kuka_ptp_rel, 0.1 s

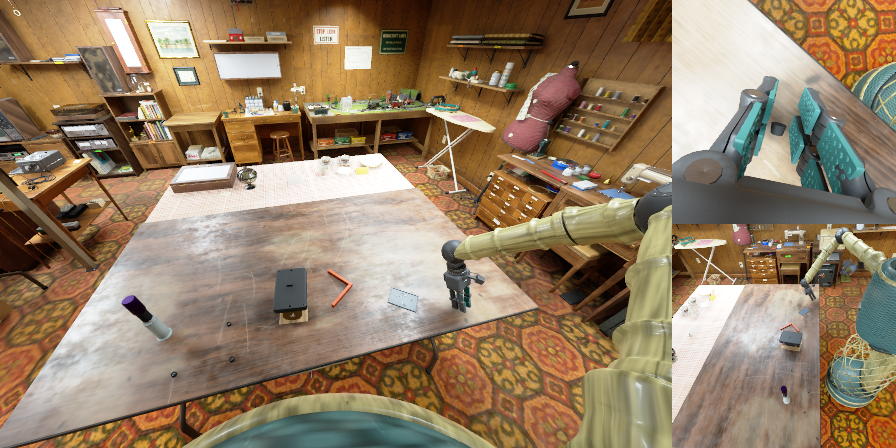R joints 111 51 23 99 100 66 1, 587 -523 793, -37 -25 -90, -56 83 0, 24. Torso joints 732. Camera 136 -6 1591, 77 -5 -63, -6 -100 0

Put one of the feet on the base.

PTP_REL {A1 -2.21, A2 -3.55, A3 -0.07, A4 -3.11, A5 2.78, A6 4.85, A7 -0.71}
